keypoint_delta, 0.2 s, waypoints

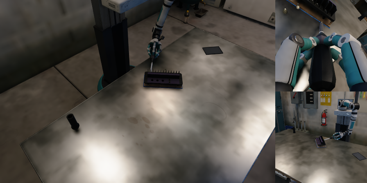R 116 919 1159, -16 29 -94, -92 29 25, 27, tips 0 -20 146, 20 -6 146, 13 19 146, -14 18 147, -20 -6 146. Base. Camera 973, -1 76 65, 100 1 0

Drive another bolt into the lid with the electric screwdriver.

R499500497487504504514495497t501513493i474518480m480474478r528477476l524505485
